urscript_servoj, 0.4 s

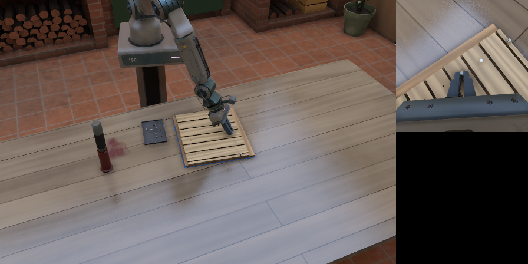R joints -15 62 17 104 -41 -9 -4, 529 325 33, 21 45 -87, 91 -42 0, 6. Torso joints 605. Base. Camera 1711 56 1097, -74 8 -66, 12 99 0
servoj([-0.2550, 1.0746, 0.2915, 1.8233, -0.7121, -0.1526, -0.0633])
rq_move(241)
set_torso([0.605])
set_base([0.000, 0.000, 0.0000])

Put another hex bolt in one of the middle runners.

servoj([-0.2471, 1.0810, 0.3007, 1.8197, -0.7168, -0.1508, -0.0631])
rq_move(206)
set_base([0.000, 0.000, 0.0003])
